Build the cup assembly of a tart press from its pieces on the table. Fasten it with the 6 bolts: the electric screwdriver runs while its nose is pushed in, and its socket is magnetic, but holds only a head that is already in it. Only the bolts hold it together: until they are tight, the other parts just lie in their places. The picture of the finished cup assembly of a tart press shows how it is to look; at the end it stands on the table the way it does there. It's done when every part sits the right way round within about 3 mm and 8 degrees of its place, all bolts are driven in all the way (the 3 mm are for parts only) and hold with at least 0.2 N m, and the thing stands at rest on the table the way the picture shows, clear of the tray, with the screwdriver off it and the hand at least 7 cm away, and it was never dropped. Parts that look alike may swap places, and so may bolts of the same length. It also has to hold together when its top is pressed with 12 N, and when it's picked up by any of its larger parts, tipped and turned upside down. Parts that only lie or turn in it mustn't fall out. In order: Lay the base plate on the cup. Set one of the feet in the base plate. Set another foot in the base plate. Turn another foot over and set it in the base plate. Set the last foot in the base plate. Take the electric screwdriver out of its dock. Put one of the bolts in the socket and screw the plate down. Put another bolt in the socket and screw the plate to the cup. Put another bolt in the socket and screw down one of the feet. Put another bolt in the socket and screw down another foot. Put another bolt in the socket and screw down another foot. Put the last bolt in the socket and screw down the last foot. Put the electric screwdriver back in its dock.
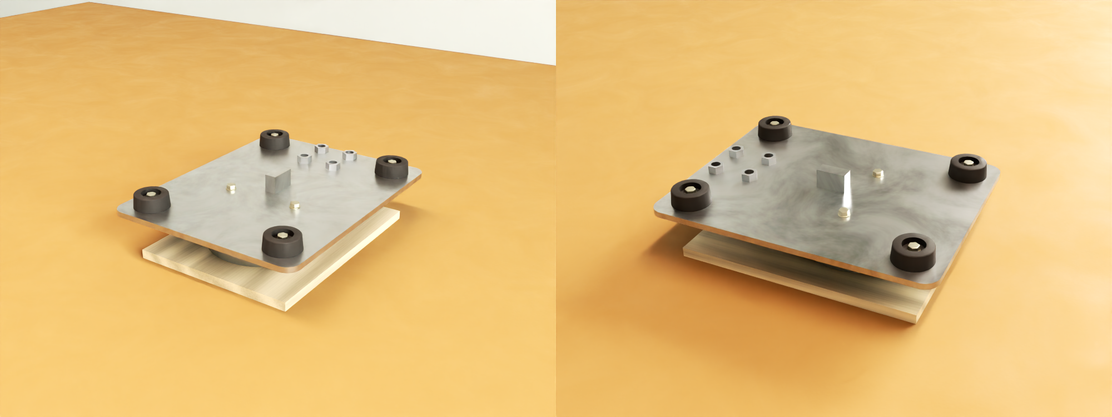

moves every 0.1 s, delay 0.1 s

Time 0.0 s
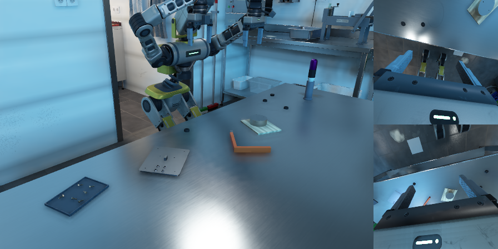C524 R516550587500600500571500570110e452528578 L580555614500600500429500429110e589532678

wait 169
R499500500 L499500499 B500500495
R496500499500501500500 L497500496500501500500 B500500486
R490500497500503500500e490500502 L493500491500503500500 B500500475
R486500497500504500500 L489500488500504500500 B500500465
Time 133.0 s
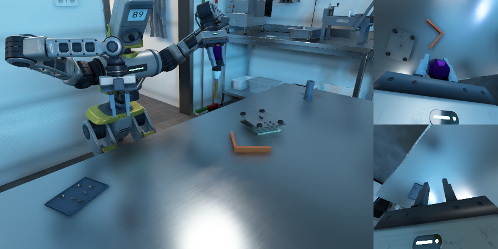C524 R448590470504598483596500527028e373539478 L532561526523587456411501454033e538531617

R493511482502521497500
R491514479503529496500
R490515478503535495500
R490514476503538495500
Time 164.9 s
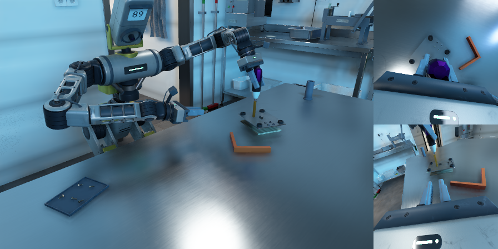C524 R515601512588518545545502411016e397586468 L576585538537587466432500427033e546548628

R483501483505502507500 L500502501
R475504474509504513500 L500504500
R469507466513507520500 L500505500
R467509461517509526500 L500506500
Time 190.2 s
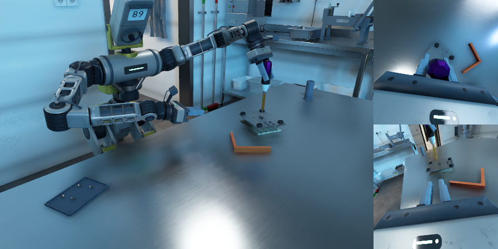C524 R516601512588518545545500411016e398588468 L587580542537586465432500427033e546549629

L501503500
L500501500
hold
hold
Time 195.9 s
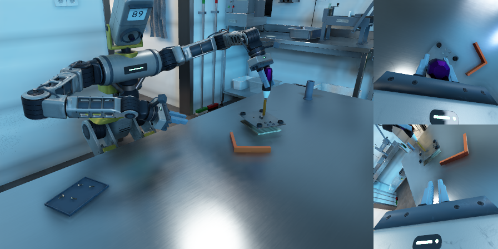C524 R497605494581544540514551415012e379573468 L587586543537586465432500427033e547551630

R466511463523523532500
R465511463522525532500
R465509462520527531500 L500506500
R465509463518529530500
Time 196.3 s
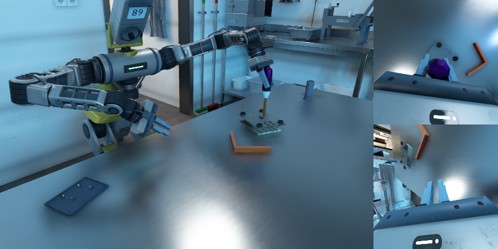C524 R482609478567566532459570441012e373565470 L587586543537586465432500427033e547551630

R465509463516531529500
R464509463514532528500e498485504
R464509462512534527500
R464508462510536526500
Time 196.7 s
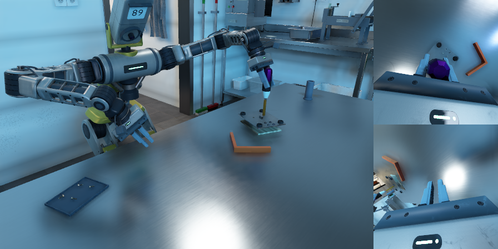C524 R466613462549584523416552486012e371559471 L587586543537586465432500427033e547552630

R465507462507537525500
R465508462505538523500 L501506500
R464507462503540522500
R464507462500540521500 L500506500
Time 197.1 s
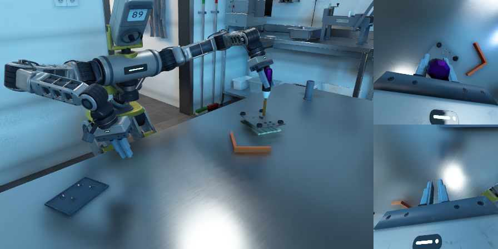C524 R451616446527596512411520540012e372556472 L588586543537586465432500427033e547552630

R466507464498538520500e507501497 L500506500
R470509468497533516500
R476512475497525512500
R484511483498516507500
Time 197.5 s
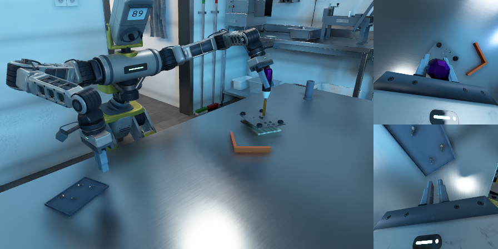C524 R437619432505600502441502580012e375556471 L587586543537586465432500427033e547551630

R492509491499507504500 L500506500
R497506496 L500506500
hold
hold
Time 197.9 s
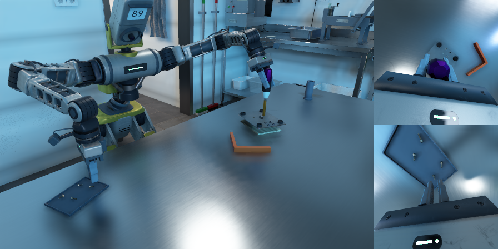C524 R433623428500600500449500586012e376557470 L587586543537586465432500427033e547551630

hold
hold
L500506500
hold
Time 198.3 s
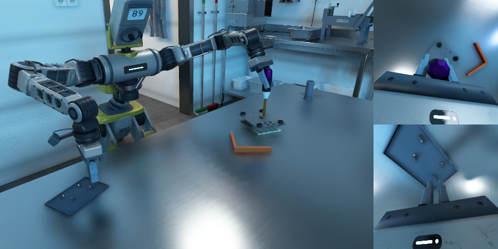C524 R433623428500600500449500586012e376557470 L587586543537586465432500427033e547551630

hold
L500506500
hold
L501507500
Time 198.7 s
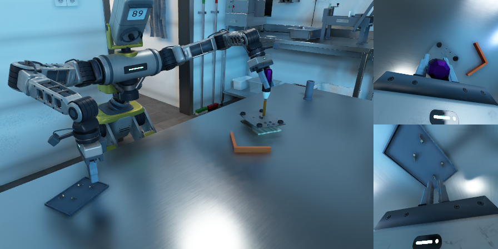C524 R433623428500600500449500586012e376557470 L587587543537586465432500427033e547552630

hold
hold
L500506500
hold
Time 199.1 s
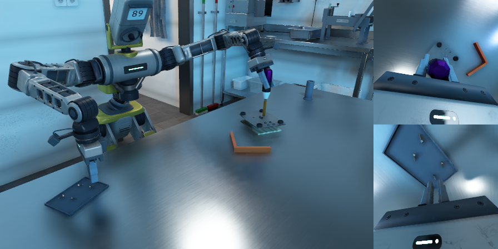C524 R433623428500600500449500586012e376557470 L588587543537586465432500427033e547552630

hold
hold
L501507500
hold
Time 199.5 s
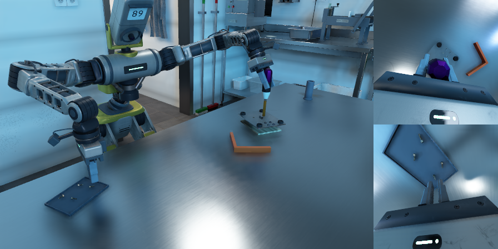C524 R433623428500600500449500586012e376557470 L588587543537586465432500427033e547552630

hold
hold
L500506500
hold
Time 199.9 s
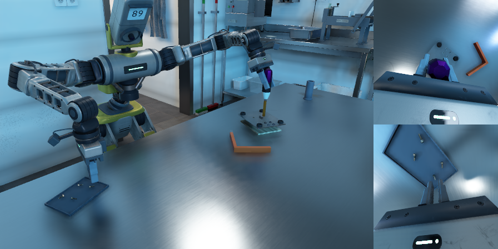C524 R433623428500600500449500586012e376557470 L588587543537586465432500427033e547552630

hold
hold
L500506500501501500500
hold
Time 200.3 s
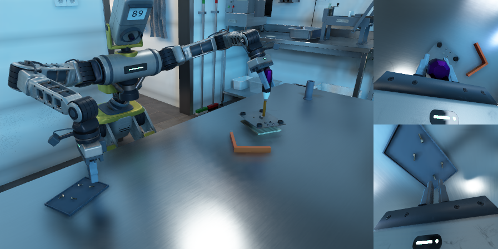C524 R433623428500600500449500586012e376557470 L588587543537586465432500427033e547552630

L501506500
hold
hold
hold
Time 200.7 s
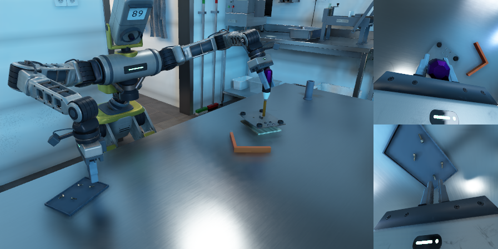C524 R433623428500600500449500586012e376557470 L588587543537586465432500427033e547552630

hold
hold
hold
hold
hold
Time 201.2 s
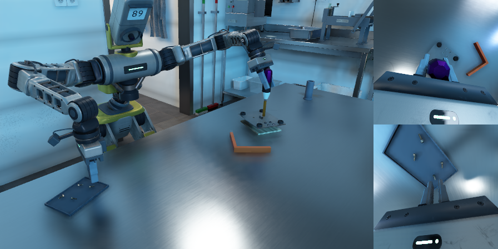C524 R433623428500600500449500586012e376557470 L588587543537586465432500427033e547552630

hold
hold
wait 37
R500501499 L500505500
R500504499 L500503500
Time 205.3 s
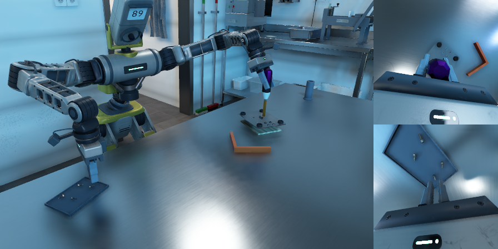C524 R433623428500600500449500586012e376557470 L588587543537586465432500427033e547552630

R500507500 L500501500
R500510500500499500500 L501499500
R500511500 L501498501
R500509500 L500498501
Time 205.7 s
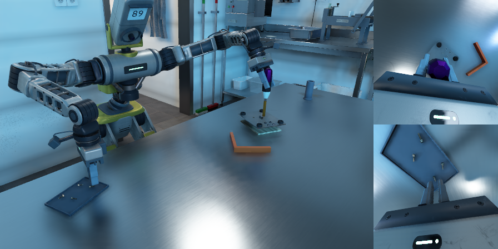C524 R433626428500600500448500585012e376558470 L588586543537586465432500427033e547551630

R500506500 L500494501
R500504500 L500489500
R499502500500500500496 L499484500
L499484500
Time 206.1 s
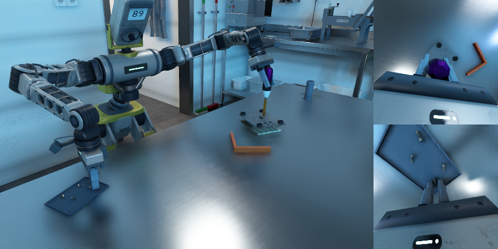C524 R433628428500600500448500585010e376559470 L588583543537586466432500427033e547550629

L500488500
L500493500
L499497500
hold
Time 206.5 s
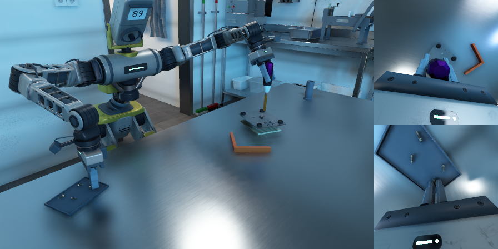C524 R433628428500600500448500585006e376559470 L588580543537586466432500427033e546549629

R500501500500500500493
hold
L500498500
hold
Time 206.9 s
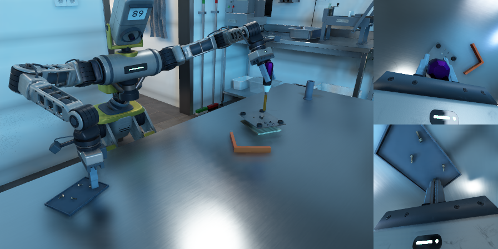C524 R433628428500600500448500585002e376559470 L588579543537586466432500427033e546549629

hold
hold
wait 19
R500498500 L497497499
R501495501 L493494498
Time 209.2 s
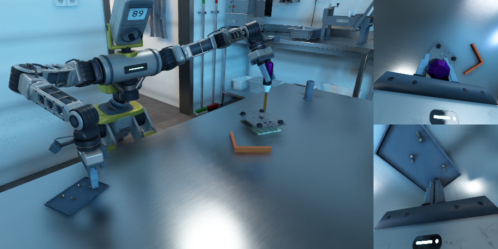C524 R433628428500600500448500585002e376559470 L588579543537586466432500427033e546549629

R504490504500496498500 L487489494
R509486509501491496500 L479486490
R516484516502484493500 L470484485e495487491
R523484524502477489500 L463483482
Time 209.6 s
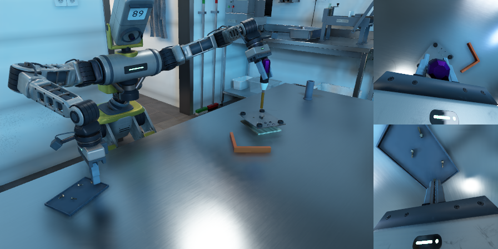C524 R436624431504600501440501580002e375558471 L581575539537586466432500427033e545545626

R529487531502470486500 L459483480
R535489535501464483500e494501501 L456484479
R537492537500462480500 L455486479500501500500
R537492537498462478500 L455486478
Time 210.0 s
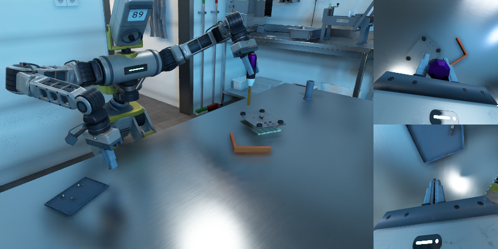C524 R449618444523597509412516545002e372559471 L563568531537586466432501427033e543538618

R536492537495462478500 L455487478e489483478
R535492538493463477500 L455487479
R535491538491465475500 L455486479
R536490537489466474500e501507499 L455485478499501500500
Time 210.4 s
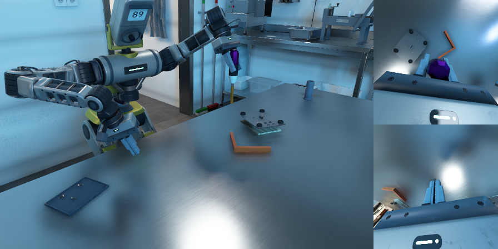C524 R464615460545587521412547492002e371564471 L544563522537586466431501427033e538531608

R536491537487468473500 L456486479e481482475
R536491538485469472500 L458488481
R535490538483471471500 L463491483
R535490537481473471500 L471497486
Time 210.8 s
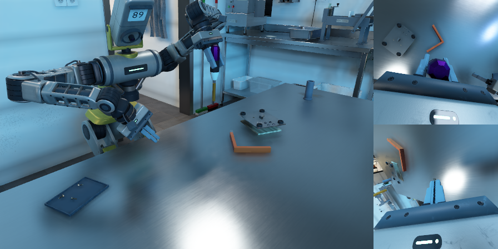C524 R480611476564570531451568446002e374567470 L526558513537586465431500428033e530524597

R535489537479476470500 L480500490
R535489538478478469500 L489504495
R534489538477480468500 L496504498
R534490537476482468500 L499503499
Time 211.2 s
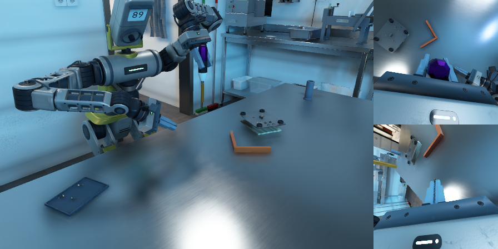C524 R494606492579549537504556417002e380575468 L518559509537586465431500428033e528524593

R533490535476484469500
R532491532477487471500
R529493527481491475500 L500499501
R524496521486494481500
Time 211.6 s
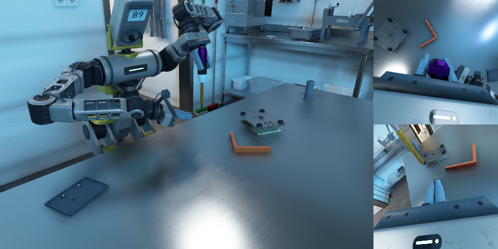C524 R508602507586526543540516410002e391587468 L518559509537586465431500428033e528524593

R518498514491497488500
R512499508495499494500
R507500504
hold
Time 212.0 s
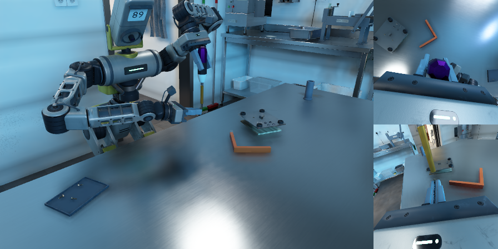C524 R515601512588518544545498411002e397590469 L518559509537586465431500428033e528524593

hold
hold
hold
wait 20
L500501500
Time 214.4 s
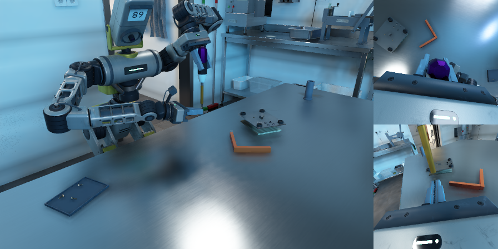C524 R516601512588518544545498411002e398590469 L518559509537586465431500428033e528524593

L499503501
L499505501
L499506502
L499506501
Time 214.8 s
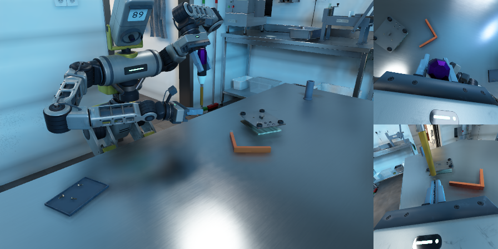C524 R516601512588518544545499411002e398590469 L518562509537586465431500428033e528524593

R500499500 L499505501
L500503501
L500503501
L500502500500502500500
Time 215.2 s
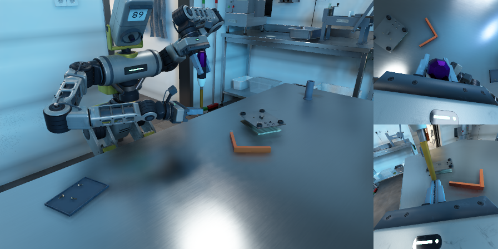C524 R516601512588518544545499411002e398590469 L518564509537586465431500428033e529525593

L499501500500505500500
L499500500500507500500
L499500500500508500500
L499500499500509500500
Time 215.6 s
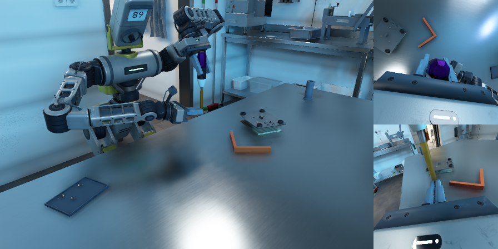C524 R516601512588518544545498411002e398590469 L518564509534586461424500435033e531526595

L499499499500509500500e503501504
L499499499500508500500
L499499500500508500500
L499500500500508500500
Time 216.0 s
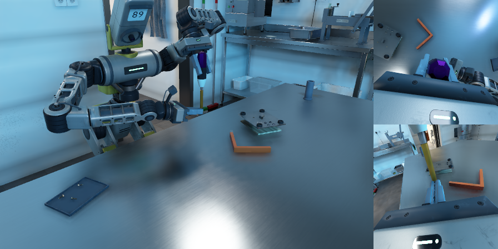C524 R516601512588518544545498411001e398590469 L517564509528586457417500445033e533527597

L499500500500508500500
L498499499500508500500
L499499500500508500500
L499500500500506500500
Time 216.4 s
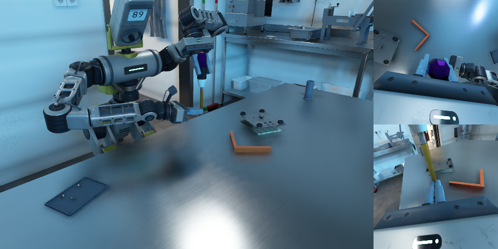C524 R516601512588518544545498411001e398590469 L517564509523586454411500455033e535529598

L500500500500504500500
hold
L500500500
hold
hold
